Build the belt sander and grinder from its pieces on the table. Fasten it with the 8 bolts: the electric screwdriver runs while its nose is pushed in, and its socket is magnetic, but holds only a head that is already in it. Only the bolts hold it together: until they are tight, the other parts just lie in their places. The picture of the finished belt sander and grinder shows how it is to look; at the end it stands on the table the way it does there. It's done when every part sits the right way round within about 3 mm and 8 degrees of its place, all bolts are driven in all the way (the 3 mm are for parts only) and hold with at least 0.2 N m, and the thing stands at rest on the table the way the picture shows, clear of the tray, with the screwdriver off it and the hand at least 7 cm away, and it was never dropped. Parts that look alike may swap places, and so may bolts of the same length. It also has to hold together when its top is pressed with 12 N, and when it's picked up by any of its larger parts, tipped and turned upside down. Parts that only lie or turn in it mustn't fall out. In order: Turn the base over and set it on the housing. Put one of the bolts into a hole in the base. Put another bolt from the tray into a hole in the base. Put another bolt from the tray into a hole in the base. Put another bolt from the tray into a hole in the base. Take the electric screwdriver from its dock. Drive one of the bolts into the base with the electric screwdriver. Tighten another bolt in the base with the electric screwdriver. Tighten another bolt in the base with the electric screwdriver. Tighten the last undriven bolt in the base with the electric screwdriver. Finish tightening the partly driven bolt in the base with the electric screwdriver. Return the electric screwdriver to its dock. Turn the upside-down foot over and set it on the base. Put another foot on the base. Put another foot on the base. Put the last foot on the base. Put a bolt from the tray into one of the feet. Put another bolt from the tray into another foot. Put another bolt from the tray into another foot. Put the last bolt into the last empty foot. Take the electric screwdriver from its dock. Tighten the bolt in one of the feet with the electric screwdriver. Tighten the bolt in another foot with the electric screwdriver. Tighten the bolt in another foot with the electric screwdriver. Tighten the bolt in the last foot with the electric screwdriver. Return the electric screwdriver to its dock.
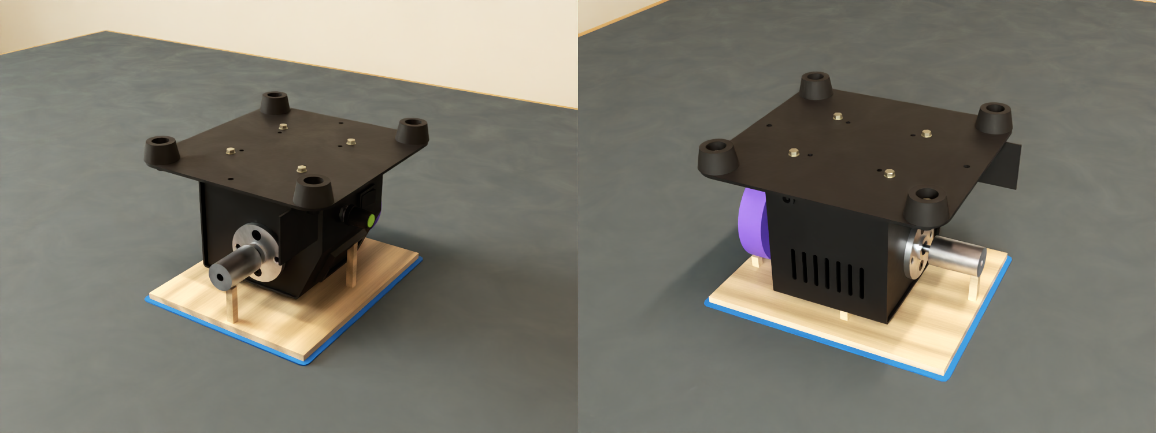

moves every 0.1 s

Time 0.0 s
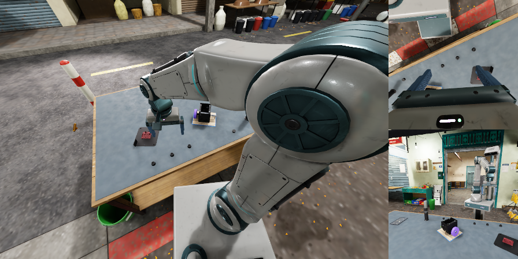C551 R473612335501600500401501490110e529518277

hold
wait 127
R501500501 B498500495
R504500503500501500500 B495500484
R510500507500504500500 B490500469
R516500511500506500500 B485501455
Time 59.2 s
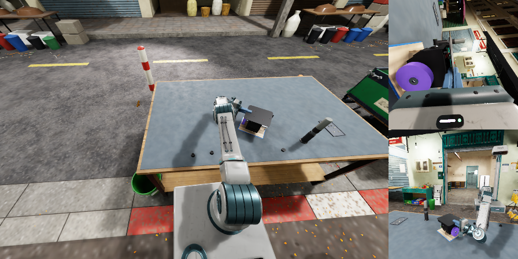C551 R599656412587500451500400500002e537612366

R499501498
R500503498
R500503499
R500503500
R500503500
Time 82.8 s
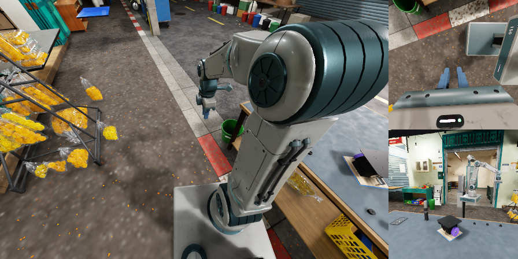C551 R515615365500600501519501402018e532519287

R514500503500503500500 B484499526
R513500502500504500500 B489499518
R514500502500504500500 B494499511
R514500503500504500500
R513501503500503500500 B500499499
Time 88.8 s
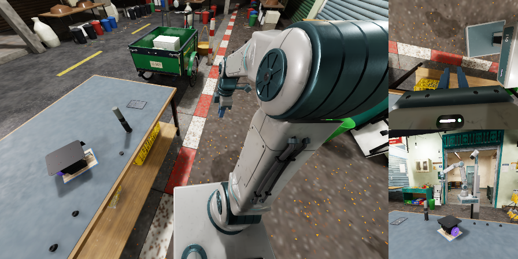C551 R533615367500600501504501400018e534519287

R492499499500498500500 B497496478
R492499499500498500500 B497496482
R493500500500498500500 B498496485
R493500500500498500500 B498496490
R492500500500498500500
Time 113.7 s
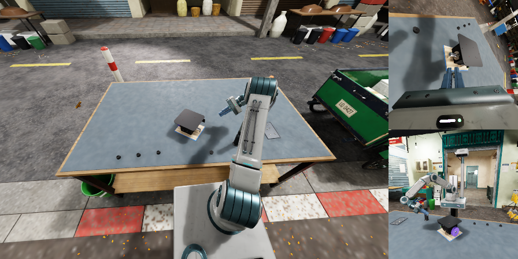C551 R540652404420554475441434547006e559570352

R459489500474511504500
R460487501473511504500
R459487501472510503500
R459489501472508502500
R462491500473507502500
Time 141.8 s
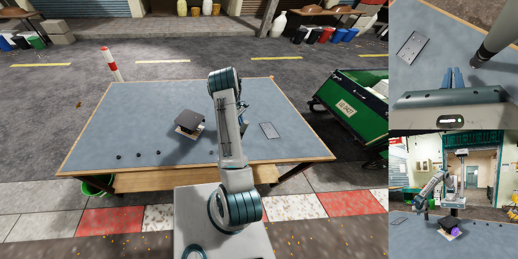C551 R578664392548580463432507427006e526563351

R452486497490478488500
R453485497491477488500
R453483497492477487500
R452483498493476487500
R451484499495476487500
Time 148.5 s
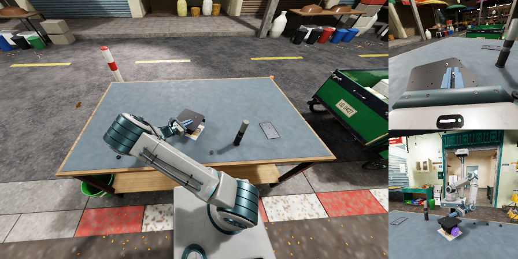C551 R496656393574520564565499424006e456572305

R500501500
R500502500
R500502501
R500502501
R500501500
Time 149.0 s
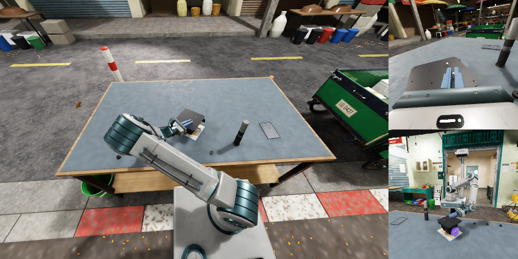C551 R496657393574520564565499424006e456573305

R500501500
R500501500
R500501500
hold
hold
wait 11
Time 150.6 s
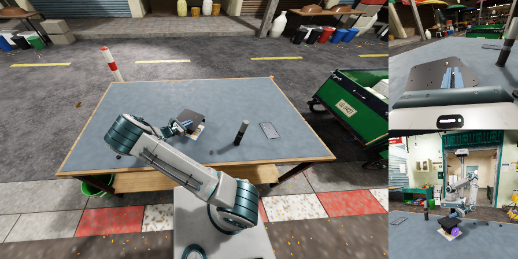C551 R496657393574520564565499424006e455573305

R500500500500500500514
R500500500500500500507
hold
hold
hold
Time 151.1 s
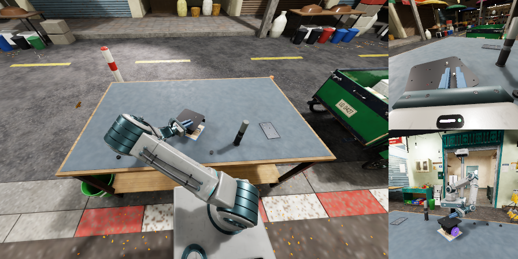C551 R496657393574520564565499424013e455573305

hold
hold
hold
hold
hold
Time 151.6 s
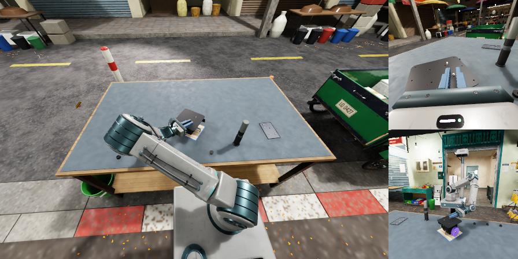C551 R496657393574520564565499424013e455573305

hold
hold
hold
hold
hold
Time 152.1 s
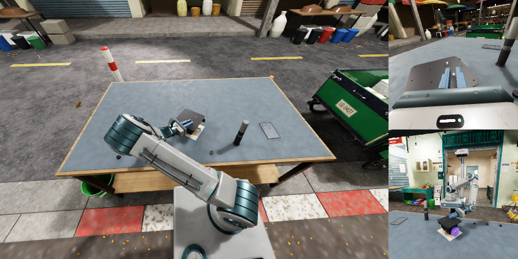C551 R496657393574520564565499424013e455573305

hold
hold
hold
hold
hold
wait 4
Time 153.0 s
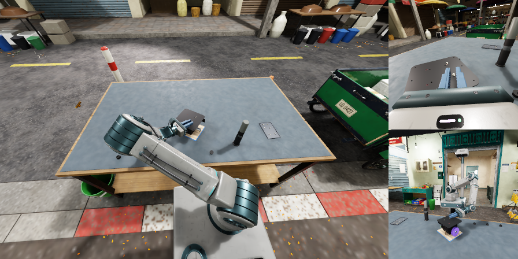C551 R496657393574520564565499424013e455573305

R500493500
R501484501
R508477501502504503500
R516476500504509506505
R526480499507515510500
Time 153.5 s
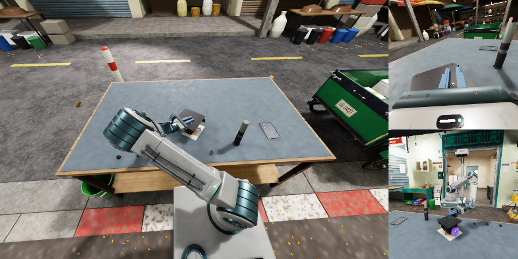C551 R499649394577521560561504421017e459566305

R534487497509521514500
R538494496511524515500
R538500495511525515500
R537503494511525514500
R538504494512525513500
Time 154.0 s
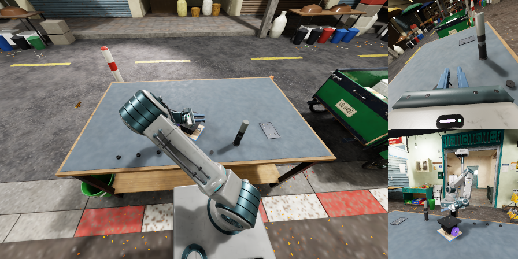C551 R518646391589534530519532407018e469560315

R539504494512525512500
R538503495512525511500
R537505496513526511500
R536508496513526511505
R535509497513526510500
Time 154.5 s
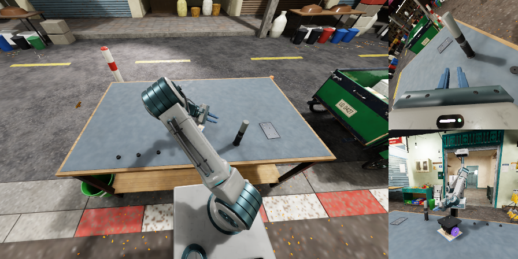C551 R538649389587550498469551420022e481558327

R535509497512526509500
R534509497512526508500
R534510497513527508500
R533510499513527507500
R533510500512527507500
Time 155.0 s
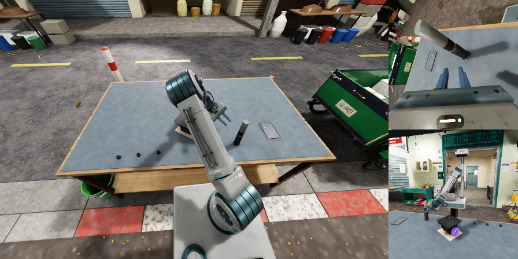C551 R557654387571565472430558459023e495559339

R532509499512527506500
R533509499512527506500e531505517
R532509499512527506500
R532509500511528505505
R533508501511528505500
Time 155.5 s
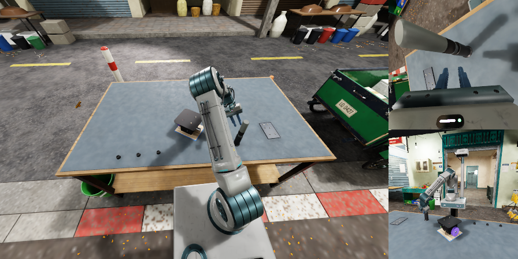C551 R574658387545579458416554511028e513562348

R533508501511528505500
R532508501511528504500
R531507500510528504500
R532509501510529504500
R533511502510529504500
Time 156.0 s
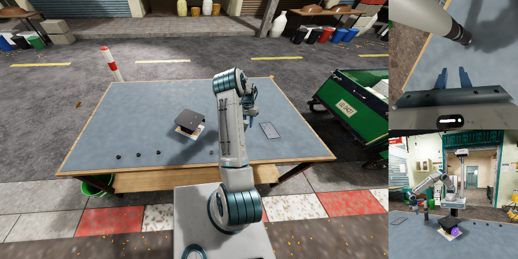C551 R591663387516590458432541561028e533565353

R532513503510528504500
R531513504510528504500
R531514503510529504500
R532514502510529504505
R532513501509529505500
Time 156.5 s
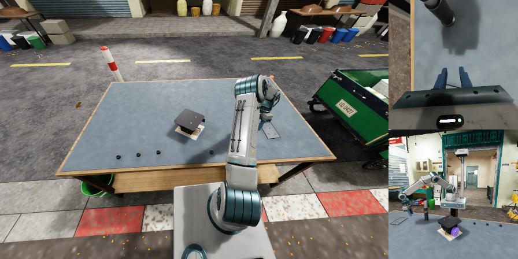C551 R607670388490596473472523593033e554571354

R532513501509528505500
R532512502509527504500
R532510503509526504500e531512494
R529509503508524504500
R526510503507521504503
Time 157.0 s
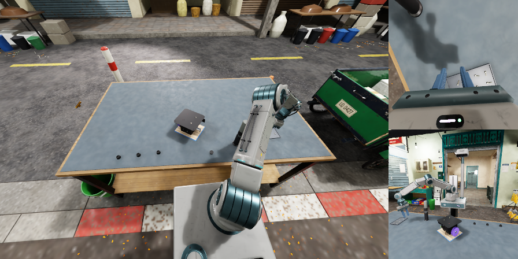C551 R624676389475597497519508598033e572578351

R522508503506517503500
R518506503505515502496
R512506502504511502500
R508507501503507501500
R504505500501504501500
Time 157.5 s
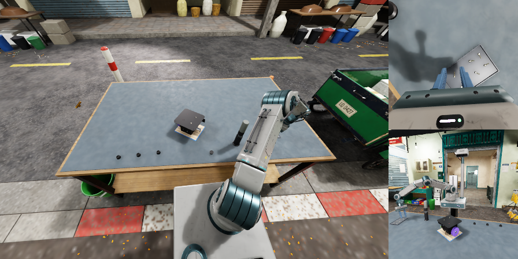C551 R632680391471595511541502591032e581581348

R501502500
hold
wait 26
R500499500500499499500
R501497501500496498500
R502495503501491497500
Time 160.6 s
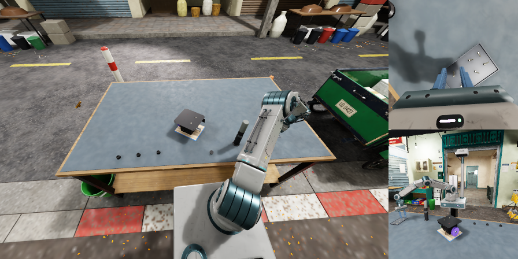C551 R632680391472595511541501591032e581582348

R503496506501485495500
R504498507501481493500
R505500509501476492500
R506500509501473491500
R506500511501472490500
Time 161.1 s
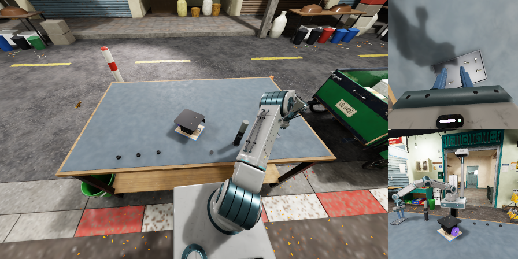C551 R635680395481598504504497600032e579583349

R507500511501473490500
R507501510500474491500
R507501510501476492500
R505501509501479493500
R505500508501481493500
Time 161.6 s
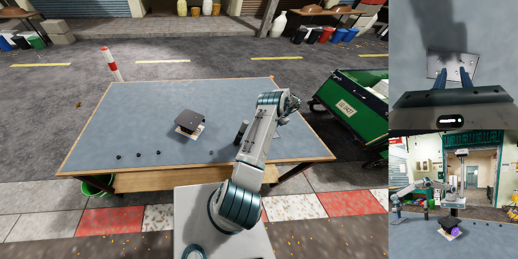C551 R639680400496600501459498591032e577585351

R504501507500484494500
R504501505500487495500
R503503503500491497500
R502503502501495498500
R501503500
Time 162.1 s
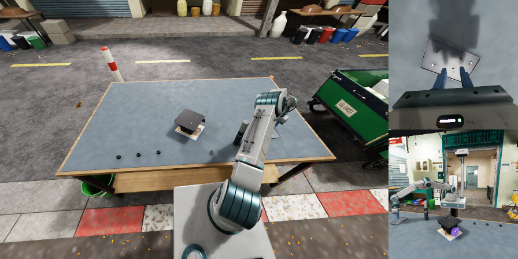C551 R641681403503600501441501580032e576585352

R500501500500499500500
Re497502502
hold
hold
hold
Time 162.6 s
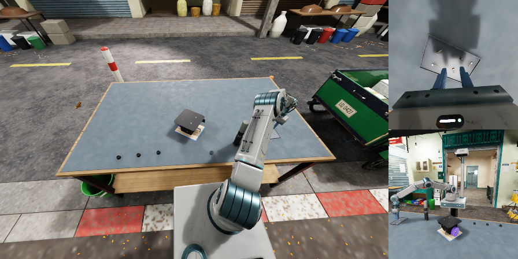C551 R641682403503600501440501580032e576586352

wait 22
R500500500500500500478
R500501500
R499504500
R499506499500501500500
R499506499
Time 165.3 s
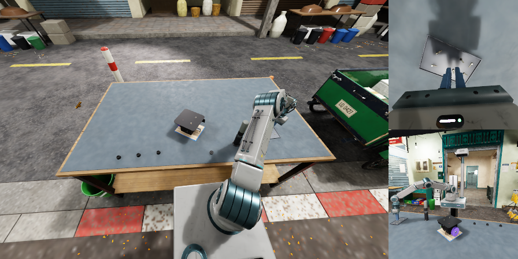C551 R640683403503600501440501580009e576587353

R499505500
R499506500
R500506501500501500500
R500505500
R500504500
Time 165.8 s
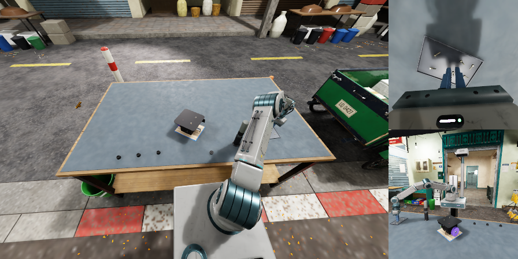C551 R640686403503600501441501581009e576589353

R499503500
R500502501
R500502501
R500502500
R500502500
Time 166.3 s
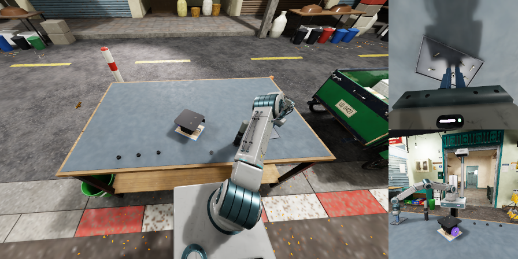C551 R640687403503600501441501581009e576590353

R500502500
R500502500
hold
R500500500
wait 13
R500500500500500500491
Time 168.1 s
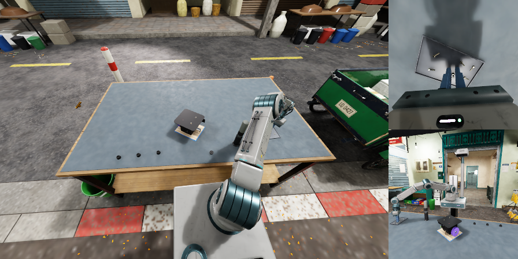C551 R640688403503600501441501581009e576590353

hold
hold
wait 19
R500497500
R500489499
R495482500500500501500
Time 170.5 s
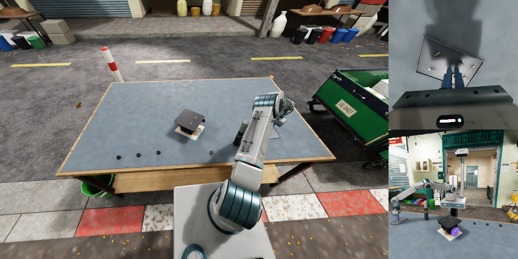C551 R640686403503600501441501581006e576589353

R484478501499500503500
R471480501496501506500
R459484502495501510500
R451488502494502512500
R448488503494502513500
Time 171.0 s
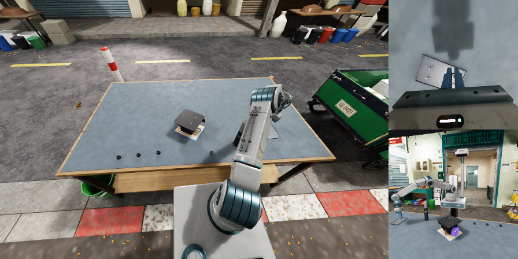C551 R624677404491599495443499582006e570581353

R447487503493501513500
R448487504494501513500
R448488503494502512500
R448486502494502513500e484495503
R448485501494502513500
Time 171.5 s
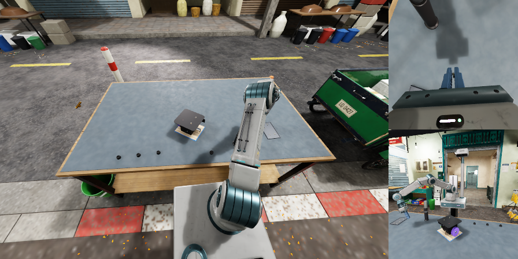C551 R596670405469594485446495584006e562577354

R449486501493502513500
R449486502493501513500
R449485503494501513500
R448484504494502512500
R448483504494502512500
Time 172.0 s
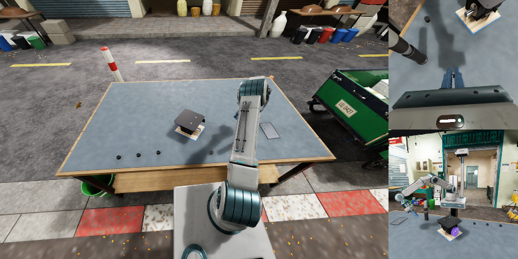C551 R569662406448582476450493586006e555574355

R449484503494502513500
R450485503494502513500
R451485504494501513500
R451485505494501513500
R451485504494502513500
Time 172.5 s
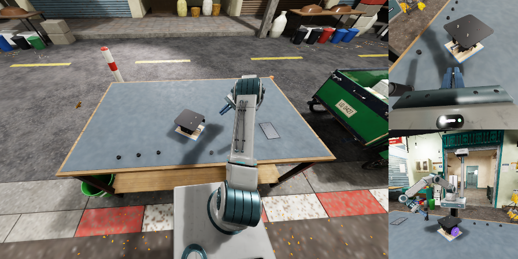C551 R542654408431565469454492588006e551574356

R451485503494502512500e487501503
R450486504494502512500
R449488505494502513500
R449491506494502513500
R450492505494502513500
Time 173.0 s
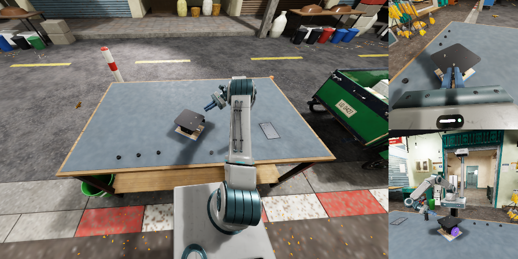C551 R515647411417544466458492591006e544576358

R451494505494502513500
R454495504495502512500
R459497504495502510500
R465500502496501509500e488512505
R474507502497501507500
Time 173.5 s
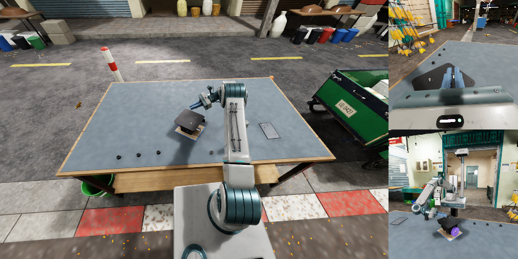C551 R492646413409523465462493592006e539582361

R485515501
R494518500
R499517500
R501512500500500500500
R501506500
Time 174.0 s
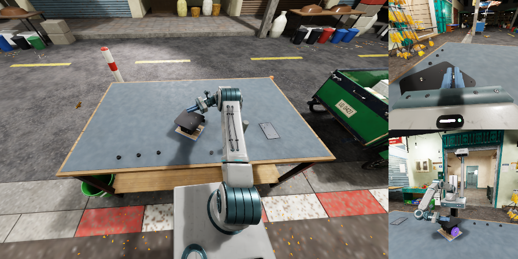C551 R488653413409520465463493593006e538589363

hold
hold
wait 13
R500501500
R500504500
R499506500
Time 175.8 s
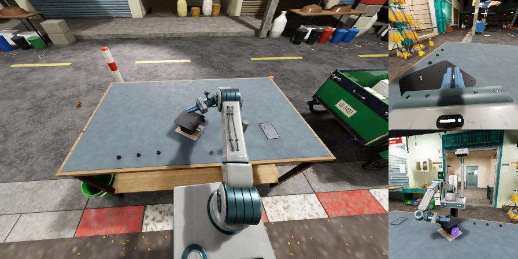C551 R488654413409520465463493593006e538590363

R499505500
hold
hold
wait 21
R501501499
hold
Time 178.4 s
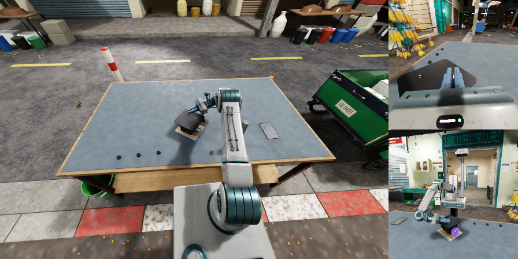C551 R488656413409520465463493593006e538591363

R500502499
hold
R499502500
R500501500
R501501500
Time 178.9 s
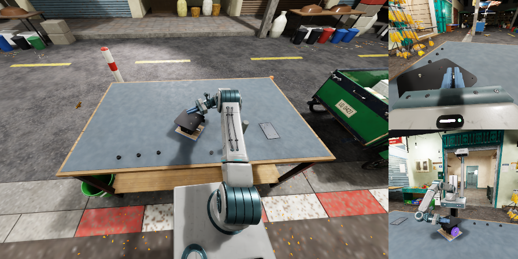C551 R488657413408520465463493593006e538591363

R501501500
R500502500
R500502500
hold
R500501500
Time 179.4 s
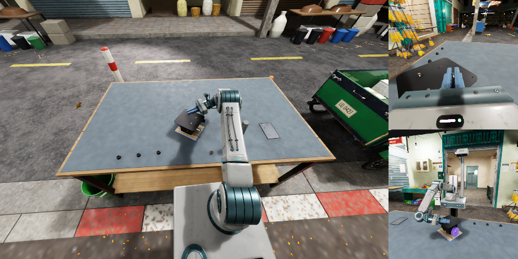C551 R488657413409520465463493593006e538592364

R500502500
hold
hold
hold
hold
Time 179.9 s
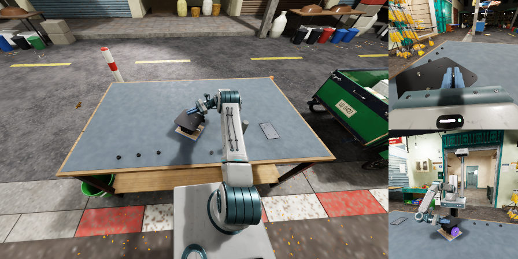C551 R488658413409520465463493593006e538592364

hold
hold
hold
hold
hold
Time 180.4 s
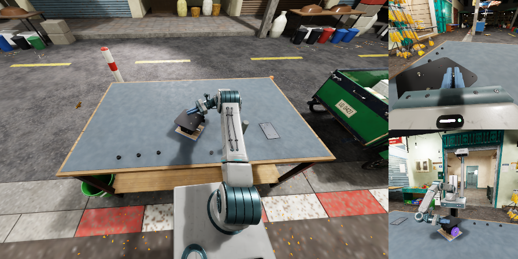C551 R488658413409520465463493593006e538592364

hold
hold
hold
hold
R500500500500500500514
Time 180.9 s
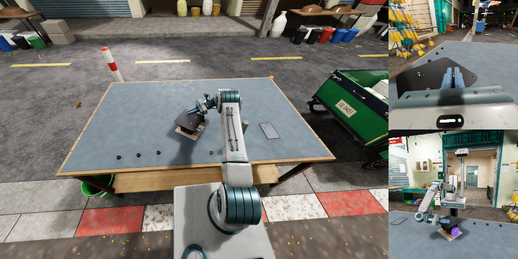C551 R488658413409520465463493593006e538592364

R500500500500500500507
hold
hold
hold
hold
